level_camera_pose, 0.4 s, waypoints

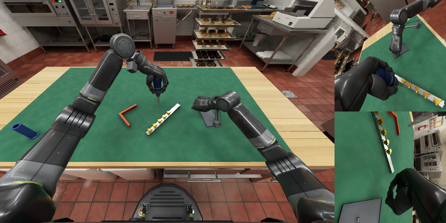R 196 507 444, 24 87 44, -93 6 37, 0, tips 18 41 105, 19 54 107, 6 45 65, -10 42 58, -21 41 53. L -44 335 419, 1 100 0, -97 0 -26, 25, tips 16 -25 124, 24 -65 125, 7 -66 126, -10 -43 56, -22 -42 50. Base. Head 0 46. Camera 589, 0 76 65, 100 0 0
R549627361524587544407506537000t500500500i500500500m500500500r500500500l500500500 L489584355501600500403500474025t500500500i500500500m500500500r500500500l500500500 B500500500 E500500

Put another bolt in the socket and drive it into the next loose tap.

R529618365546556569414508551000t500501500i500498499m500500499 L497576365501600500410501455010t504466487i497517494m499516493
